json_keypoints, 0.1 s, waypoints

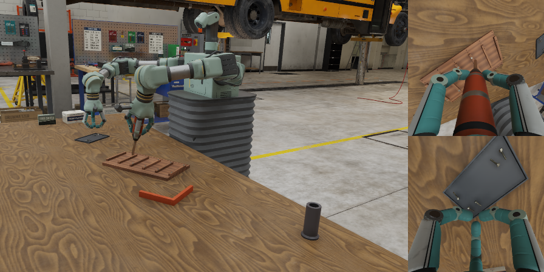R 567 -247 44, 0 0 -100, 75 -66 0, 13, tips 0 -15 133, 13 7 132, -13 7 132. L 574 324 158, 2 -40 -92, 50 -79 35, 25, tips 0 21 145, 18 -10 145, -18 -10 145. Base. Camera 1074 1505 502, -54 -80 -27, -83 55 4
{"right": {"points": [567.5, -247.2, 163.6, 554.8, -236.0, 43.6, 579.8, -258.0, 43.5], "thumb": [0.0, -15.1, 132.5], "index": [12.6, 7.1, 132.4], "middle": [-12.5, 7.2, 132.4]}, "left": {"points": [571.4, 371.3, 268.3, 585.2, 305.7, 166.2, 562.5, 341.4, 150.3], "thumb": [0.0, 20.9, 145.1], "index": [17.6, -10.0, 144.7], "middle": [-17.9, -10.4, 144.8]}, "base": [0.0, 0.0, 0.000]}

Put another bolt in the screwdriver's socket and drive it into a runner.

{"right": {"points": [569.0, -243.6, 155.7, 556.3, -232.8, 35.8, 580.4, -254.2, 35.7], "thumb": [0.0, -14.3, 132.7], "index": [12.2, 7.1, 132.7], "middle": [-12.2, 6.8, 132.1]}, "left": {"points": [571.1, 370.6, 269.8, 581.5, 311.4, 164.8, 565.9, 336.1, 153.9], "thumb": [0.0, -5.1, 129.1], "index": [-18.4, 10.9, 114.7], "middle": [19.7, 6.5, 113.7]}, "base": [-0.1, -0.8, 0.000]}
